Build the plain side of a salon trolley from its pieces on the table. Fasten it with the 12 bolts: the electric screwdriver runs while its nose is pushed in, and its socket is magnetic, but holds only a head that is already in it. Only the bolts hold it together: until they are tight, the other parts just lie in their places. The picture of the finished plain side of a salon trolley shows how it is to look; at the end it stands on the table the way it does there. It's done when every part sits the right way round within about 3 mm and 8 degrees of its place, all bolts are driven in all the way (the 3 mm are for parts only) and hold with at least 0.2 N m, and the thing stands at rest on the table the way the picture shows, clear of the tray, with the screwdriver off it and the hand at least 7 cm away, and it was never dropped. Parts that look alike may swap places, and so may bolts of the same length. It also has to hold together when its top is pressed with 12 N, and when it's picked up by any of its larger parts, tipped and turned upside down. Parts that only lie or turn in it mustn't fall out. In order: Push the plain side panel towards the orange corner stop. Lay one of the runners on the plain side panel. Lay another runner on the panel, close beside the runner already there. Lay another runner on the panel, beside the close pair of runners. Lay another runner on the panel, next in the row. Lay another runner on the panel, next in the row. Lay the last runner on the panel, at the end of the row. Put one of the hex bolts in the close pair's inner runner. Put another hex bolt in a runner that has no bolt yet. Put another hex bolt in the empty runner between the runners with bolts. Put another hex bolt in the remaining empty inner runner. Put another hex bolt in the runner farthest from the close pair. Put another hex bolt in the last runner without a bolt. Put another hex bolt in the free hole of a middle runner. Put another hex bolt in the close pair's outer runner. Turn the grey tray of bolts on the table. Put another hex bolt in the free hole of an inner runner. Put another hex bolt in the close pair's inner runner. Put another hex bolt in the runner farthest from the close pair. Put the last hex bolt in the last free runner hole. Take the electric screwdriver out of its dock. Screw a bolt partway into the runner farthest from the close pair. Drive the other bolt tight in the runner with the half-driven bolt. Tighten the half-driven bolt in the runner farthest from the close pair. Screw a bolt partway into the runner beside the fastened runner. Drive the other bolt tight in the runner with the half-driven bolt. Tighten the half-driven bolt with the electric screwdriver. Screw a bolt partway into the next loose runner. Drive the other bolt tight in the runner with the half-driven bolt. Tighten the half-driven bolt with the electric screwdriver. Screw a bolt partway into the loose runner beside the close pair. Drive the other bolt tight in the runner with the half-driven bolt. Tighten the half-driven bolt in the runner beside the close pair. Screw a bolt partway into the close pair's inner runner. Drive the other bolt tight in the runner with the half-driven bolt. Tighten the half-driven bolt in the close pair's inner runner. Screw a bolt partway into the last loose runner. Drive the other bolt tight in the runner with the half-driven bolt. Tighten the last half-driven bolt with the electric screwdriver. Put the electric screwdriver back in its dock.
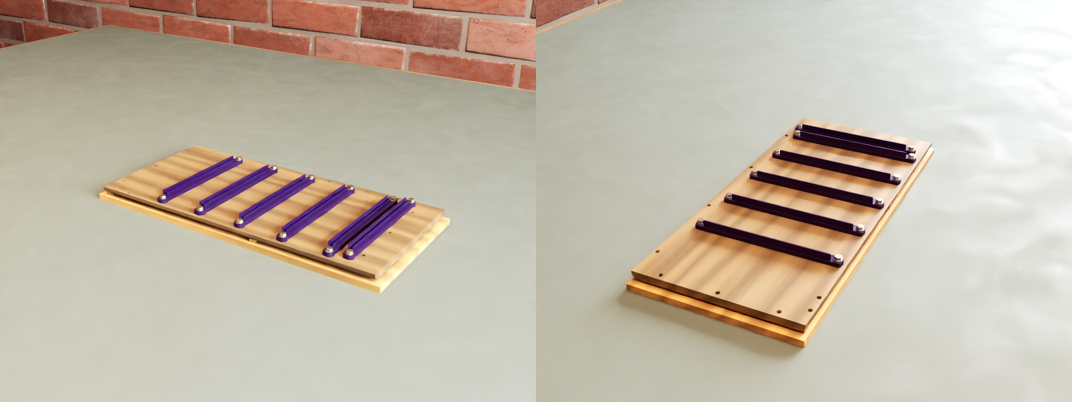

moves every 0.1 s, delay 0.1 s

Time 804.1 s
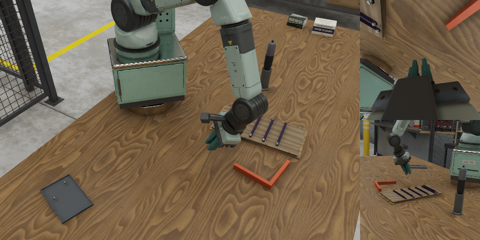C539 R520685441465589530514537408012e519563461

R462499471503512490500
R460499472502512490500
R458499474501512490500
R458500476500512490500
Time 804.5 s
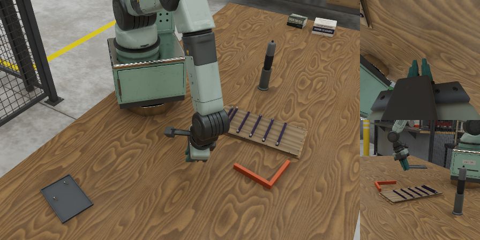C539 R501684428487591539502539408012e493561445

R456500477499512489500
R455500480498511489500
R455500482497511490500
R453500484496512490500
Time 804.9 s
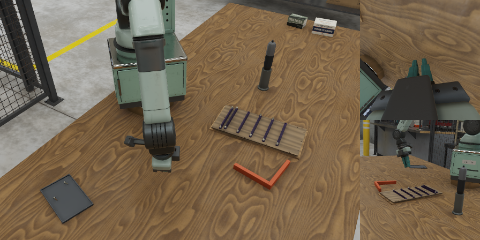C539 R481685419508593536492537408012e469561439

R453500486495511491500
R451501488494511491500
R452501490493511492500
R452501493492511493500
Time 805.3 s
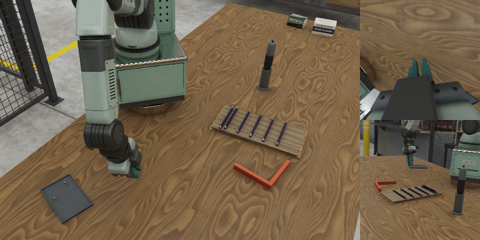C539 R463685414525593527482532407012e451560440

R451501495491511493500
R448502497491511494500
R448502499490511495500
R449502501490511497500
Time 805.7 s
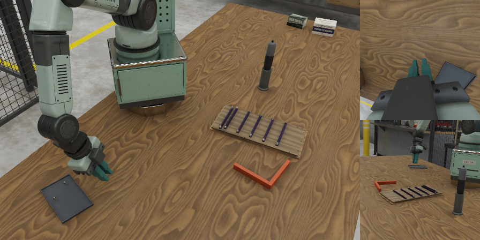C539 R441685412536593510469522407012e428560446

R450502504490511498500
R452503506489510499500
R458504507489508501500
R467505506491506502500
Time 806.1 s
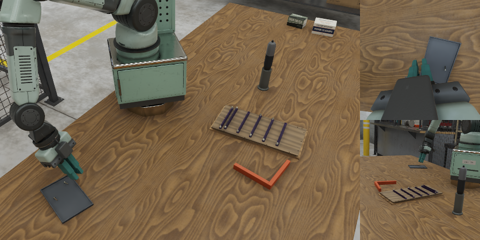C539 R418687415538592487454506411012e404562462

R479505504494503502500
R489504502
hold
hold
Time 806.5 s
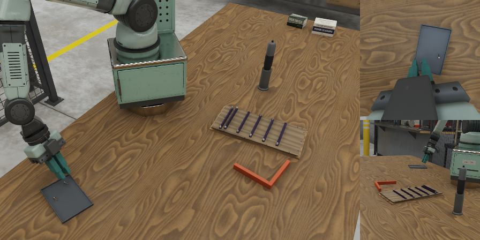C539 R412688416536591481452501412012e399563466

hold
R500500500
Re480509518
hold
hold
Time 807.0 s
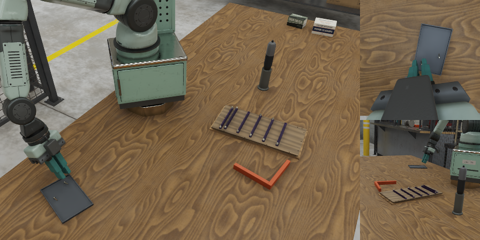C539 R412688416536591481452501412012e394566470

hold
hold
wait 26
R500500500499500499500
R500501500498500497500
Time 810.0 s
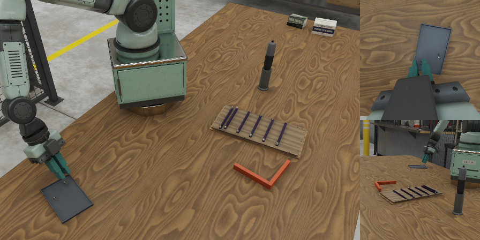C539 R412688416536591481452501412012e394566470

R500502500496500493500
R501502500495499490500
R500502500493499487500
R500503500492499485500
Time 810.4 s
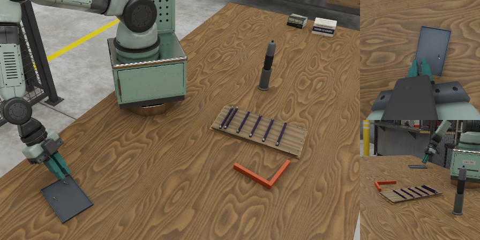C539 R412689416546586476453501412012e385574478

R500504501492499484500
R500504500492499484500
R499506500492499485500
R499510501492499486500
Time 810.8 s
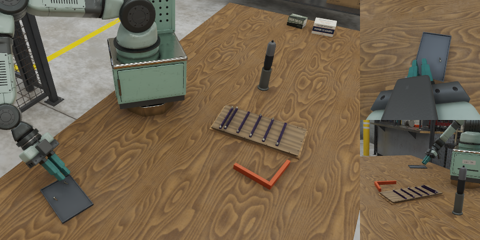C539 R412691416562572469454501411012e377586487

R500511500494500490500
R500511500
R500508500500500499500
R500503500500500500488
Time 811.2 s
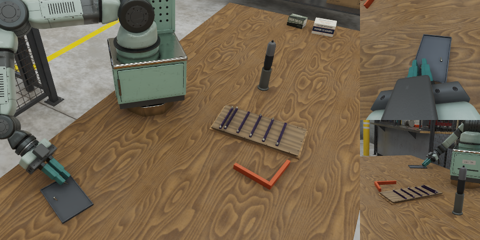C539 R412695416572559463455500411012e373600493

R500500500500500500500
hold
hold
hold
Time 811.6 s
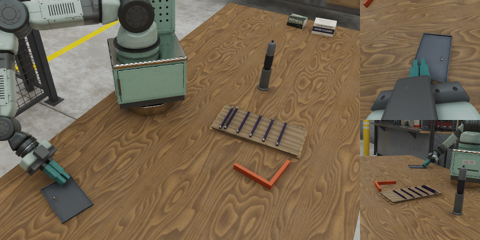C539 R412696416572559464455500411006e374601492

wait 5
Re497509509
hold
hold
hold
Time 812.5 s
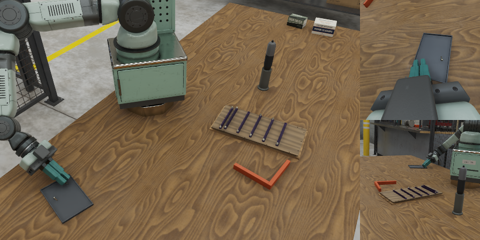C539 R412696416572559464455500411006e373603495

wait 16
R501496500
R502491500
R508489498498499503500
R515490497496497508500
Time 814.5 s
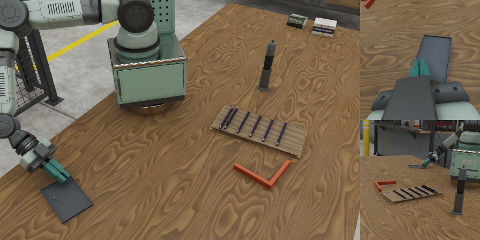C539 R413693416572559463455500411006e373601495

R522492496494494512500
R527493495493493514500
R531495495492493515500
R531496496493493515500
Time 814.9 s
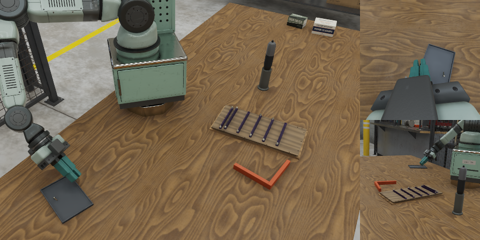C539 R423690414563568463464484408006e374593492

R533496496493492515500
R534496497493491515500
R535496497494491515500
R537496498495491515500
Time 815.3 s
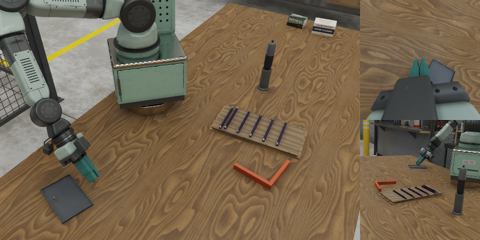C539 R437688412551577463481468407006e380582482

R536497499495492515500
R536498500495491515500
R538498501496490515500
R539498501496490515500
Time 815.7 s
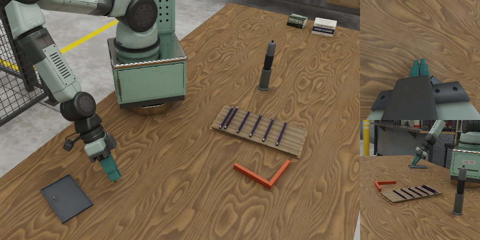C539 R453687412538585463503459409006e397569464

R539498502496491515500
R539499503497491516500
R542499504498490516500
R542498505498489516500
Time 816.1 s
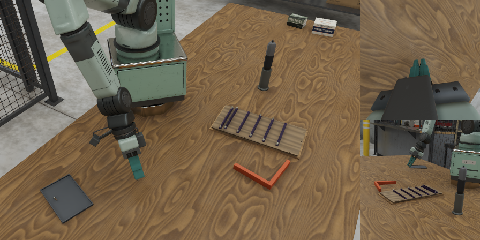C539 R470687413523590463525457413006e428558448

R543498507499489516500
R545499508499489516500
R546499509499489515500
R547499511500489515500
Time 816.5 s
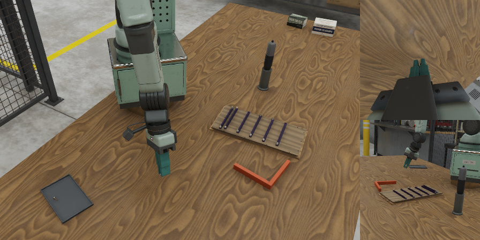C539 R489686415508593464548464420006e467551445

R547500513500490515500
R549500515501490515500
R548500516501490514500
R550500518501490513500
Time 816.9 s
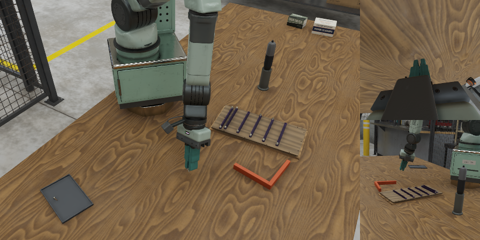C539 R509686421494593465566477428006e507552460

R550500520502491512500
R549500520502492511500
R547500522501492511500
R545501523501493510500
